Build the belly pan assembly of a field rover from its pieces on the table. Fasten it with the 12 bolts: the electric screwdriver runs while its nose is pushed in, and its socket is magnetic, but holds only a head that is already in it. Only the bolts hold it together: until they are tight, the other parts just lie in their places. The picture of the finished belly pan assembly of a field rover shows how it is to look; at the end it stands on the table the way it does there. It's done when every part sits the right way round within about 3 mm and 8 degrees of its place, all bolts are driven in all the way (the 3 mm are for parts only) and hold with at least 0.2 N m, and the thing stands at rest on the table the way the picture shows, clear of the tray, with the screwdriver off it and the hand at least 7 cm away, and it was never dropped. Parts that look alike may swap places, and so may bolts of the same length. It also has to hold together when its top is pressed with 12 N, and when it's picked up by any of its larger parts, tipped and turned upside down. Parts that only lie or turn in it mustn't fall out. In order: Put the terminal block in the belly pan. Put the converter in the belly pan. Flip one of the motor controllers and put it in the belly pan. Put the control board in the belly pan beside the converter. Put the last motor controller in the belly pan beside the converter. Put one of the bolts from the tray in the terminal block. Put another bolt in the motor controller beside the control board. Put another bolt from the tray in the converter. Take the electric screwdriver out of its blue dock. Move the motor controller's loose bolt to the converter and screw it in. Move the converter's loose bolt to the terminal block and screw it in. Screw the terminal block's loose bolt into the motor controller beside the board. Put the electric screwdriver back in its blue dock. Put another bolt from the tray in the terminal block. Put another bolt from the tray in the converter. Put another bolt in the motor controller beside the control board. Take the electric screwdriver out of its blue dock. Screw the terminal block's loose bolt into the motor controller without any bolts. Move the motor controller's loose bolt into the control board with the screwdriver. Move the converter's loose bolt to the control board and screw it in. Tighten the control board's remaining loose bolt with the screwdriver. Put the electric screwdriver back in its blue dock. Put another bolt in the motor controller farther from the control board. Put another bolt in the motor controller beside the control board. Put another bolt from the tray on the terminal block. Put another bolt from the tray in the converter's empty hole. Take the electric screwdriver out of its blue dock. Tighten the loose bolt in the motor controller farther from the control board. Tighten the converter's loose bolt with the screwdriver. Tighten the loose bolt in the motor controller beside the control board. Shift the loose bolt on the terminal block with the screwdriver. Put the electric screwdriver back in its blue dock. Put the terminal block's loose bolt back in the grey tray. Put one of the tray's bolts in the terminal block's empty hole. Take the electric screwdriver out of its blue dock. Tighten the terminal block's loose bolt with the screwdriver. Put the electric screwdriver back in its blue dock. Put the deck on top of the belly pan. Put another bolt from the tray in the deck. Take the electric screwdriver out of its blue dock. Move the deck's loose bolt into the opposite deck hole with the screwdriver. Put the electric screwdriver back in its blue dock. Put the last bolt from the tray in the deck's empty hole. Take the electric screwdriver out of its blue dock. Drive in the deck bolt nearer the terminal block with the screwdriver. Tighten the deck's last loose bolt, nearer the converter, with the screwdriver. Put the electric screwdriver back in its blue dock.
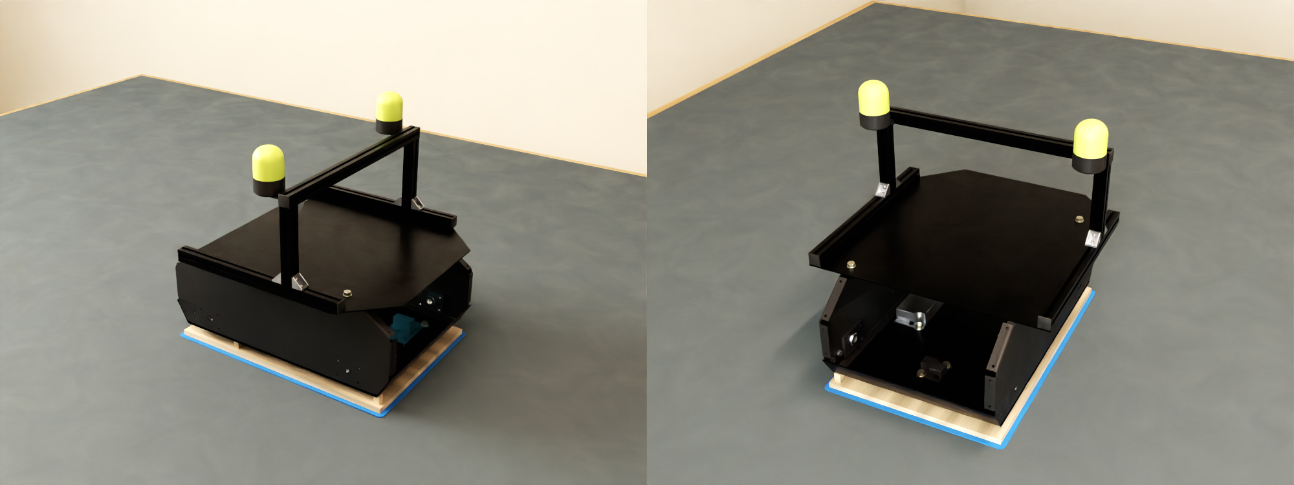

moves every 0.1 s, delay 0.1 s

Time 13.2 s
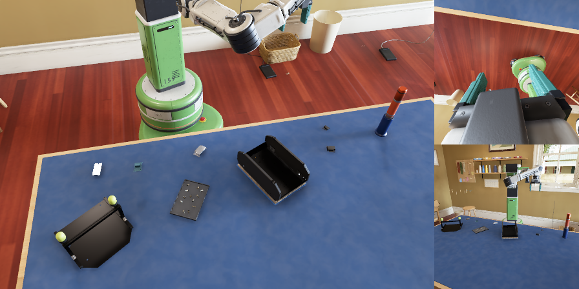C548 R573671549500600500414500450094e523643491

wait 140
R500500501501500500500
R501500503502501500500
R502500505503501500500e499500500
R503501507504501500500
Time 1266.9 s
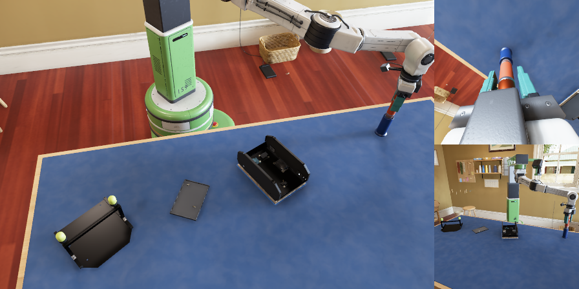C548 R672725500500600500462500407037e588651508

R499500500500500500463
hold
hold
hold
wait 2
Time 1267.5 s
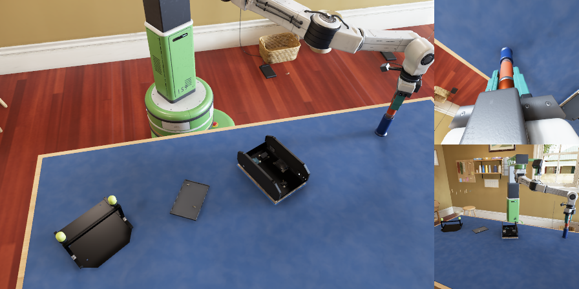C548 R672725500500600501462501407030e588651508

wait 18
R499493499
R499480499
R500464499
R500453501
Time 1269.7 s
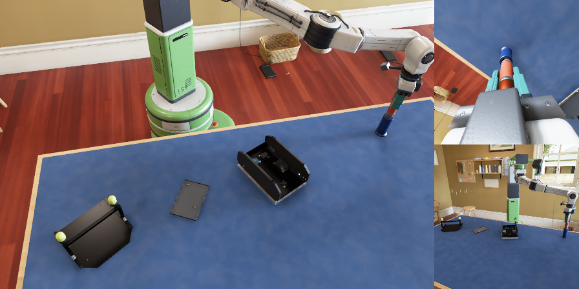C548 R672720500500600500462500407030e587647506

R499449500e498471493
R499447499
R494450496500501500500
R483456491500504500500e484475482
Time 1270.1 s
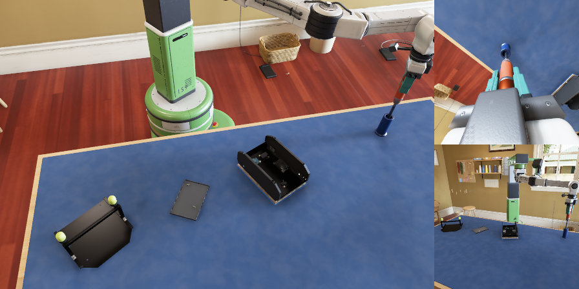C548 R672702500500600500462500407030e586638504

R472467483500506500500
R461482478499508500500
R456492475500510500500
R453498475500510500500e454495467
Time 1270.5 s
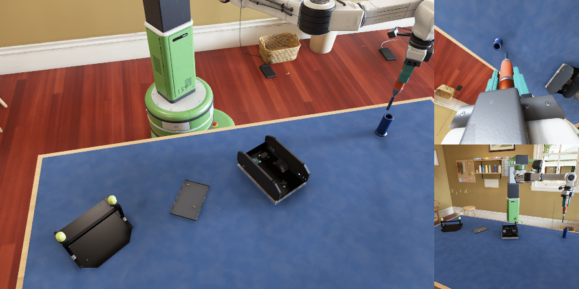C548 R659688492500600499453499412030e570630489

R454500475500510500500
R454500474499510500500
R455500474500510500500e456498480
R456497476500510500500
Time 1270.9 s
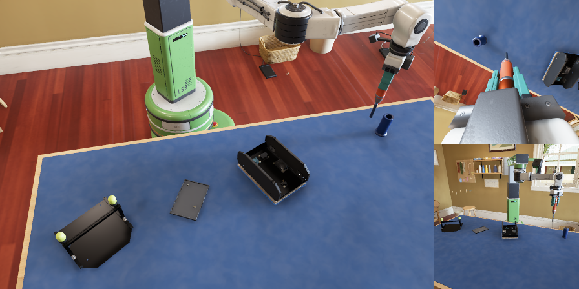C548 R642688482501600498442499418030e555630480

R456497476499510500500
R455497475499509500500e455495488
R454499475500509500500
R453500475500510499500
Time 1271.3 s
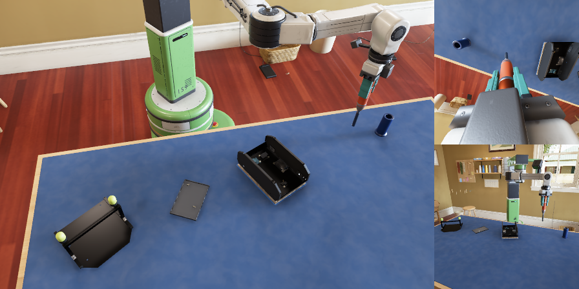C548 R620687470501600497430498429030e531628473

R454503475499510499500e454501495
R455504474499510500500
R456506475500509500500e459501500
R455510475500509500500
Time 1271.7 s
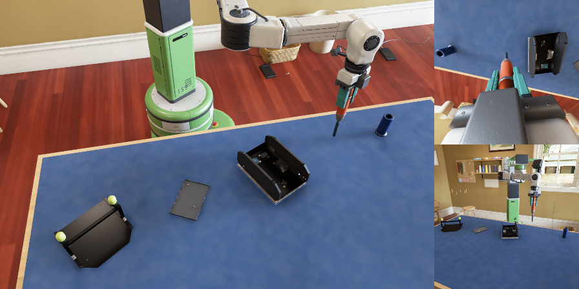C548 R601689459501600496420498440030e512629471

R456512475499510500500
R458515476499509499500e464508504
R459520477500509499500
R459525478500509500500
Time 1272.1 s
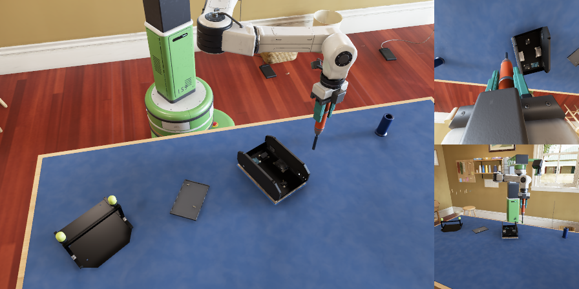C548 R582695448502600495413499451030e496633473

R462528479499508500500e471515507
R464527479499507499500
R471526483499506499500
R483525489
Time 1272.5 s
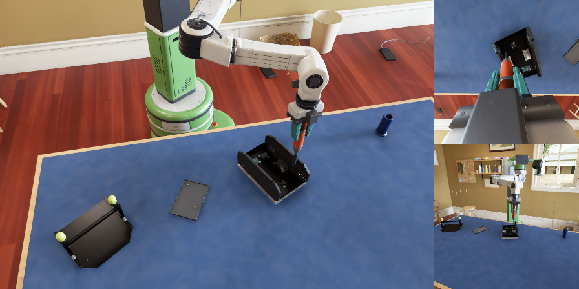C548 R566708439502600494407500462030e485640476

R494519496500501500500e499509501
R498508499
hold
R500499500
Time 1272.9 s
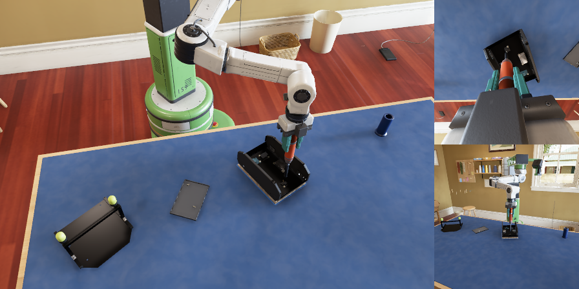C548 R563714437502600494407500464030e484643476

hold
hold
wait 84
R498501501
R493506503501501501500
